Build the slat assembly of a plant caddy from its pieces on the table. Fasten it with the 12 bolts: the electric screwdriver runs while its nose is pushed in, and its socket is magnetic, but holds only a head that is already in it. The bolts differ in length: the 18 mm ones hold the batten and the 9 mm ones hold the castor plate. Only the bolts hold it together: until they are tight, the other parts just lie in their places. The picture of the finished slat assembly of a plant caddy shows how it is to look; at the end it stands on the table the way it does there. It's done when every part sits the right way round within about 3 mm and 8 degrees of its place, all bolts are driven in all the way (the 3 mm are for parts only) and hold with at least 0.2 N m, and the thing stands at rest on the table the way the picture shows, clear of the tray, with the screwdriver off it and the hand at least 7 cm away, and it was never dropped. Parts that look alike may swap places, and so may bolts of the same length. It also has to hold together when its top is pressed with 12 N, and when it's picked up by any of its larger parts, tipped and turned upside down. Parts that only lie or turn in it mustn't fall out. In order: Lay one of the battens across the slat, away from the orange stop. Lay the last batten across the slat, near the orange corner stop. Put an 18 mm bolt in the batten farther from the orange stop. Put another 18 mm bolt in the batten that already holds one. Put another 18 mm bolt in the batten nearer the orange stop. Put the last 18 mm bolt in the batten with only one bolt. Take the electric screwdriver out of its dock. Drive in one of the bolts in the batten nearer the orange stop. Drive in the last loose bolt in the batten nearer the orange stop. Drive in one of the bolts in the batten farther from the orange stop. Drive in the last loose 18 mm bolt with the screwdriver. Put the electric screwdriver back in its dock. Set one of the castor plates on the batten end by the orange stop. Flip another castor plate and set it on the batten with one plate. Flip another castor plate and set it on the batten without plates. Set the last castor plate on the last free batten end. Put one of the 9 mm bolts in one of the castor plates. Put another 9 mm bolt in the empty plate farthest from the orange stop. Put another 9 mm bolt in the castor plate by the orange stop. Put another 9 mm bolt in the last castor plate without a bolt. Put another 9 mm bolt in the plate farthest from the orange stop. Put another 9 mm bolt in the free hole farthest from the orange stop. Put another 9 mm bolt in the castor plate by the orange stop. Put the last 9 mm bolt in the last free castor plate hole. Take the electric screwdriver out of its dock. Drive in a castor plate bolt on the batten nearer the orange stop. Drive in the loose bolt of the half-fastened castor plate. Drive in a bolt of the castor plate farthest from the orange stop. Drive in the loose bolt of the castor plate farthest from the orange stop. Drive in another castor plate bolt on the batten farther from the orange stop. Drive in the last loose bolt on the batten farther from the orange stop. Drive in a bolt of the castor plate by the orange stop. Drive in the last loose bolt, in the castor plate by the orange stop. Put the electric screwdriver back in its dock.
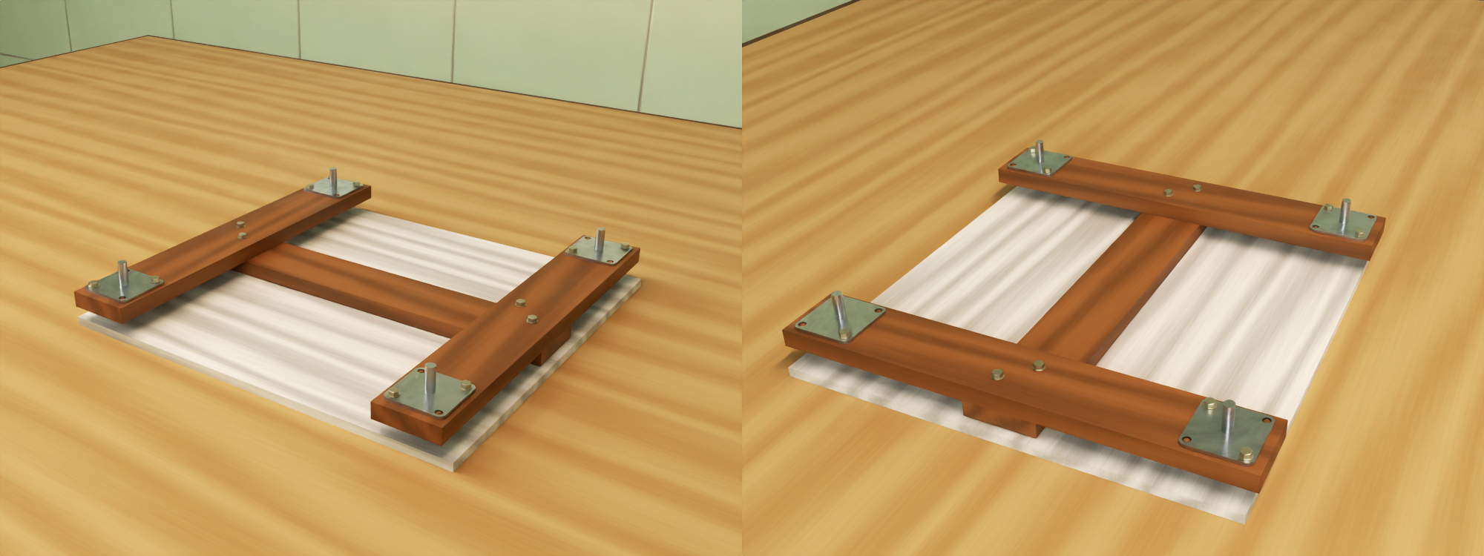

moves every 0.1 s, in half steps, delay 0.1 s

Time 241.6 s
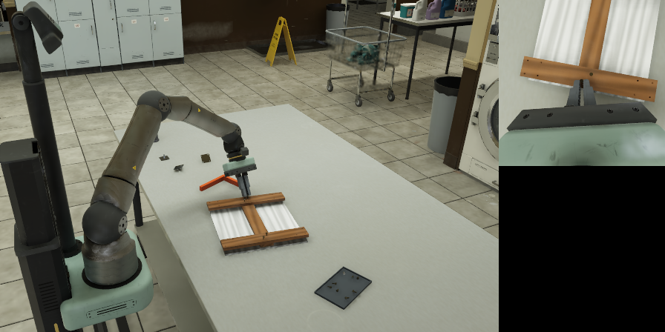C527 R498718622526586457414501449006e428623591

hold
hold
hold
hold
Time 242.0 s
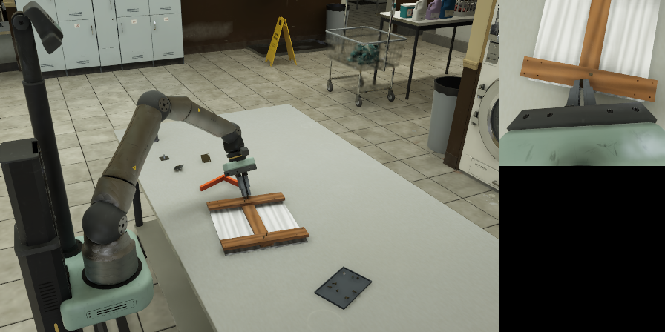C527 R498718622526586457414501449006e428623591

hold
hold
hold
hold
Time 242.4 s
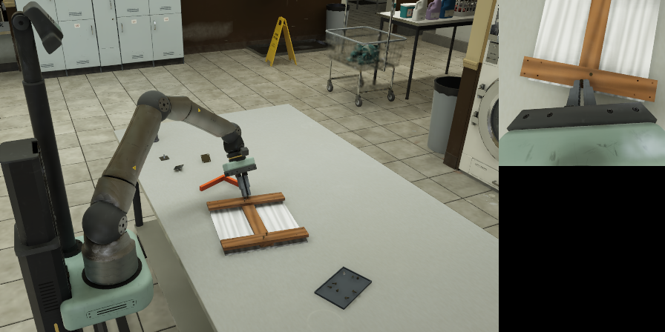C527 R498718622526586457414501449006e428623591

hold
hold
hold
hold
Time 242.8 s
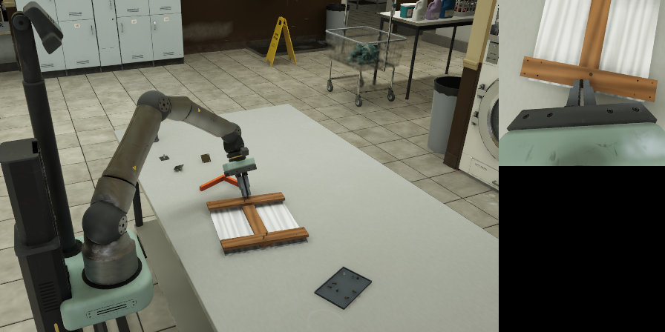C527 R498718622526586457414501449006e428623591

hold
hold
hold
hold
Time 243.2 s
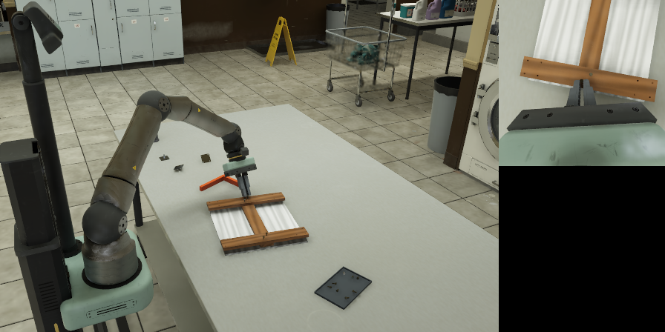C527 R498718622526586457414501449006e428623591

hold
hold
hold
hold
